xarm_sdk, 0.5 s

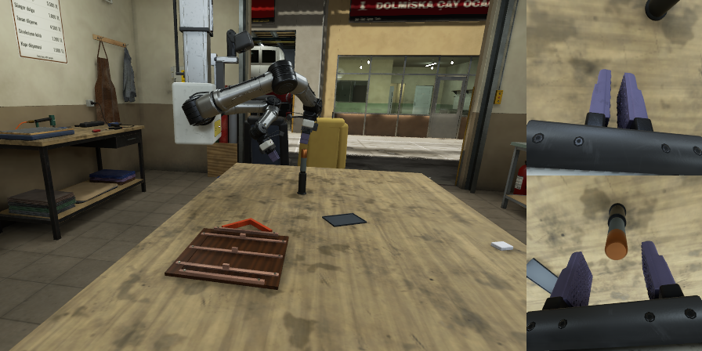R 520 -30 1035, -17 3 -98, 17 99 0, 56. L 386 93 917, 56 -16 -81, -27 -96 0, 12. Base. Camera 308 -1518 1235, 1 97 -25, 100 0 2
right.set_servo_cartesian([519.9, -30.5, 1034.7, -179.9, -10.2, 170.5])
right.set_gripper_position(505)
left.set_servo_cartesian([385.9, 92.7, 917.0, 179.8, -35.4, -15.7])
left.set_gripper_position(104)
base.move(0.0, 0.0, 0.0)

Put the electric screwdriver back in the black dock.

right.set_servo_cartesian([520.8, -30.4, 1038.6, -179.9, -10.2, 170.5])
base.move(0.0, 0.1, 0.0)
